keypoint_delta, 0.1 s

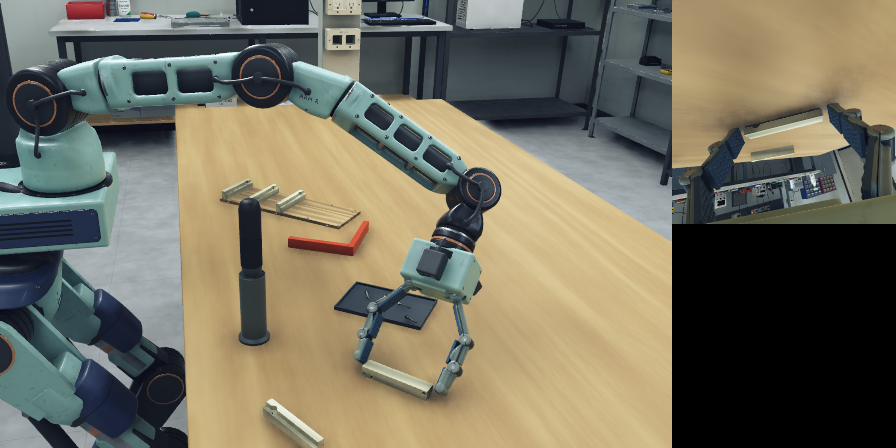R 98 551 773, -39 71 -58, 83 0 -56, 114. Base. Camera 1330, 1 40 92, 100 -2 0

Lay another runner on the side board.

R500500500517500488483500512 B500500500
